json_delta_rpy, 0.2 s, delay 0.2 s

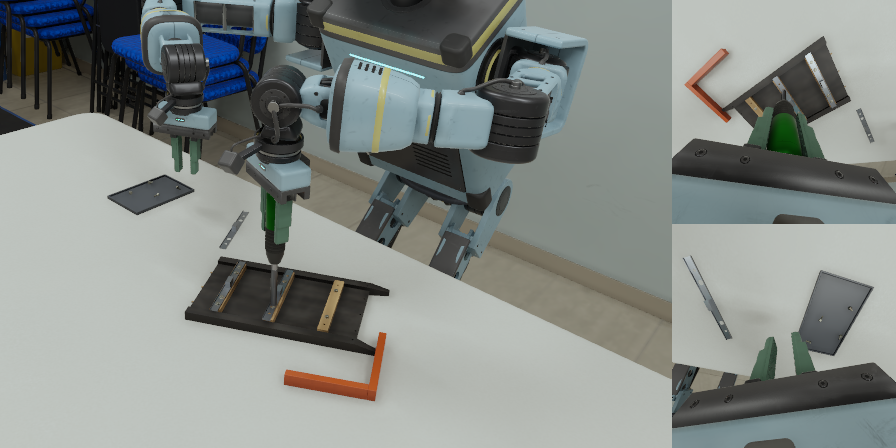R 428 -273 848, 0 0 -100, 47 -88 0, 22. L 574 101 926, 0 0 -100, -33 -95 0, 31. Base. Camera 1243 707 1461, -70 -51 -50, -63 77 8

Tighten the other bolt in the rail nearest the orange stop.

{"left": {"position": {"x": 0.6, "y": -0.6, "z": -0.7}, "grip": 0.00}}
